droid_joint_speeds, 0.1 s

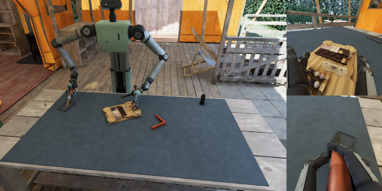R joints 13 76 -98 109 51 -19 146, 363 -396 78, 79 7 -60, 16 -98 11, 24, tips 0 -12 142, 23 -9 143, 0 30 148, -23 -3 145. L joints -15 48 -44 98 14 20 118, 420 161 94, 74 -64 -21, -65 -76 0, 126, tips 0 76 145, 23 -102 130, 0 -74 147, -23 -102 129. Torso joints 860. Base. Camera 1806 425 987, -85 -7 -52, -8 100 0

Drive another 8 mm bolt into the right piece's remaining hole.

[0.08, -0.08, 0.07, -0.15, -0.16, -0.02, 0.10, 0.92, 0.000, 0.000, 0.000, 0.000, 0.000, 0.000, 0.000, 0.000, 0.000, 0.000, 0.000, 0.000, 0.00, 0.00, 0.00, 0.00, 0.00, 0.00, 0.00, 0.00, 0.000, 0.000, 0.000, 0.000, 0.000, 0.000, 0.000, 0.000, 0.000, 0.000, 0.000, 0.000, 0.000, 0.000, 0.000, 0.00]
